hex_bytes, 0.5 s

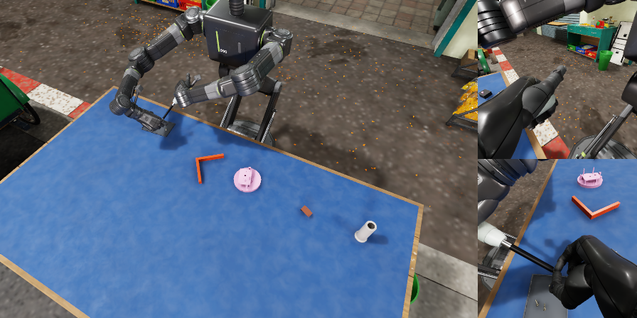R -379 978 939, 19 80 58, 82 20 -54, 0, tips 18 39 106, 19 51 108, 7 45 63, -10 43 56, -22 42 51. L -244 924 1098, 32 77 55, 70 20 -69, 0, tips 67 -95 80, 21 -46 85, 5 -37 77, -11 -34 73, -29 -46 75. Base. Camera 1065, -1 81 59, 100 1 0

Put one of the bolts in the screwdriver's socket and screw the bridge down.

800800800800800800FFF8008008008008008008008008008008008008008008007F579381FA1E7A3884FFF80080080080080080080080080080080080080180C7FA800800800
